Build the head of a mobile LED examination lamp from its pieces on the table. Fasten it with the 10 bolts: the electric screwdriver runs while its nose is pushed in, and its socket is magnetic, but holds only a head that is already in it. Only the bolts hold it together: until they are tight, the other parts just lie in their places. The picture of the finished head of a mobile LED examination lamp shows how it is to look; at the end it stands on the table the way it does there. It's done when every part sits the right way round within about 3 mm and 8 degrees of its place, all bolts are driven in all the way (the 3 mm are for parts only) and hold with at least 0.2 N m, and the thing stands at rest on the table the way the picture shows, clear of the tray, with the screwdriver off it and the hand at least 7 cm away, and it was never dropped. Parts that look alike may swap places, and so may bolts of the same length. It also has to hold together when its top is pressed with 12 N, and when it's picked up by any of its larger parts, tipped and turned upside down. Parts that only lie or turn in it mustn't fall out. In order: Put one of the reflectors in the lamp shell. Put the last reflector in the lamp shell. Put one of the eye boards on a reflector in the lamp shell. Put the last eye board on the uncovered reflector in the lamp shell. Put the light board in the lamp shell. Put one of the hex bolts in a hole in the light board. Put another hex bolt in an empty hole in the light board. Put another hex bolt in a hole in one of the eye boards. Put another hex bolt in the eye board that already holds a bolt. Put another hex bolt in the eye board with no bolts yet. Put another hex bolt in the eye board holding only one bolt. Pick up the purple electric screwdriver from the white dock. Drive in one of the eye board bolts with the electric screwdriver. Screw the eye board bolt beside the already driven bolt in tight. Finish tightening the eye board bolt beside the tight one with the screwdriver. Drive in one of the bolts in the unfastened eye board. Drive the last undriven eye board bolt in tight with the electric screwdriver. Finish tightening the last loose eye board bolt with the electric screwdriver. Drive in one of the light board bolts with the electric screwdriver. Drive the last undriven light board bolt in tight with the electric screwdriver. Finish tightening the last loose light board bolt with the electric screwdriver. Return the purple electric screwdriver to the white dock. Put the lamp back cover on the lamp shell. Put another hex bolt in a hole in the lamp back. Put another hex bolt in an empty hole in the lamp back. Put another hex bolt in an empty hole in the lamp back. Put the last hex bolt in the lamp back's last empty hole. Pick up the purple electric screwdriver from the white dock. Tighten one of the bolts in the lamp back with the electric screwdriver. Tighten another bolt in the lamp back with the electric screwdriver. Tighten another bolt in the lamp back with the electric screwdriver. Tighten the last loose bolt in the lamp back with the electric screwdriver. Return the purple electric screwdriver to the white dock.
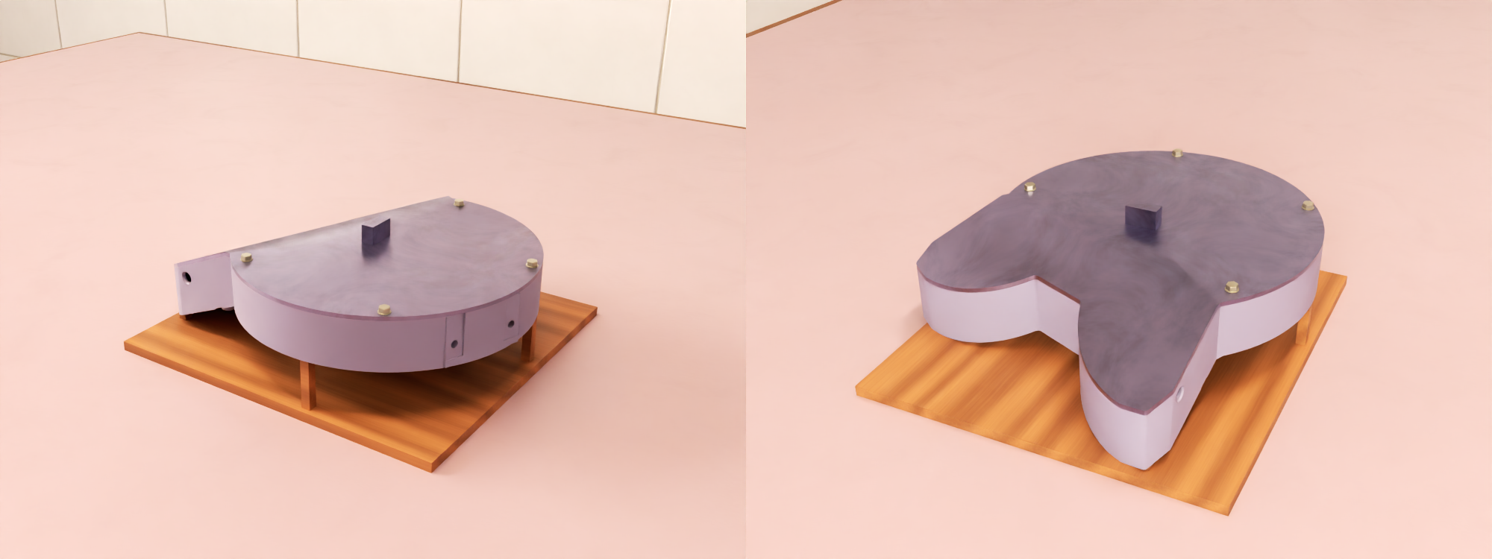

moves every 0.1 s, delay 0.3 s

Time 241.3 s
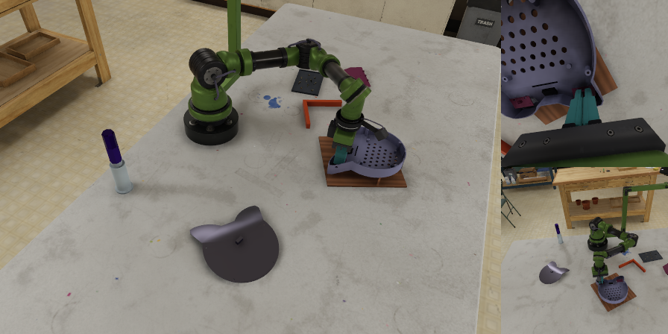C545 R568695454500600501462501407005e549653527

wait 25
R500500501
hold
R500499500500499500500
R501499500
hold
hold
hold
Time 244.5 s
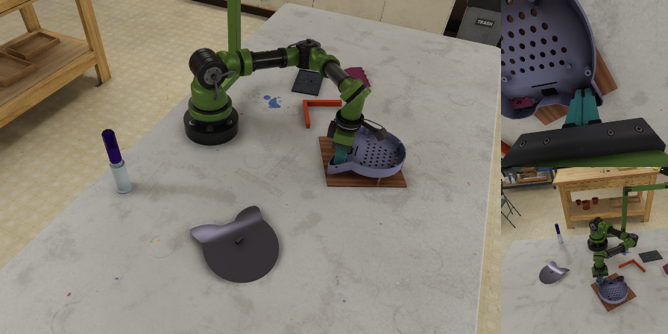C545 R568695454500600501463501407005e549653527

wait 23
R500500499501500500500
hold
hold
hold
hold
